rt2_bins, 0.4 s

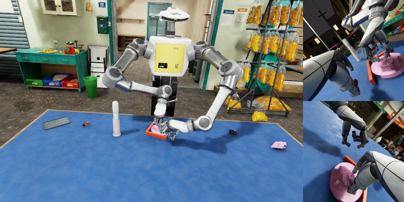R 503 -54 29, 6 -2 -100, 96 -27 6, 7, tips 17 34 122, 18 67 124, 7 48 70, -11 46 62. L 623 -34 59, -10 -49 -86, 16 85 -50, 17, tips 16 -27 122, 17 -74 124, 7 -47 80, -11 -44 72. Base. Camera 1386 -119 628, -90 0 -43, -2 100 5

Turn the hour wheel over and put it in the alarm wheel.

0 128 128 127 128 128 128 255 128 128 128 128 128 128 128 128 128 128 128 128 128 128 128 128 128 128 213 128 128 128 128 128 128 128 128 128 128 128 128 128 128 128
